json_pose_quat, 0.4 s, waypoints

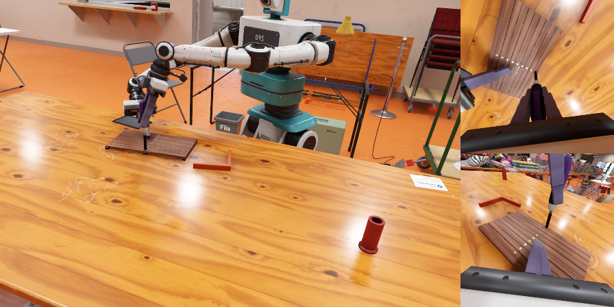R 610 -109 32, 23 82 -53, 96 -27 1, 0. L 668 -22 128, 33 -9 -94, 26 97 0, 27. Base. Camera 1171 1006 570, -60 -67 -44, -76 64 7
{"right": {"position": [0.610, -0.109, 0.032], "rotation": [0.293, -0.694, -0.530, -0.389], "gripper": 0.000}, "left": {"position": [0.668, -0.022, 0.128], "rotation": [0.174, 0.128, 0.976, -0.022], "gripper": 0.027}, "base": [0.000, 0.000, 0.000]}

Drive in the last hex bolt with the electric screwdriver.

{"right": {"position": [0.610, -0.109, 0.029], "rotation": [0.293, -0.696, -0.531, -0.385]}, "left": {"position": [0.668, -0.022, 0.123], "rotation": [0.173, 0.124, 0.977, -0.023], "gripper": 0.000}}
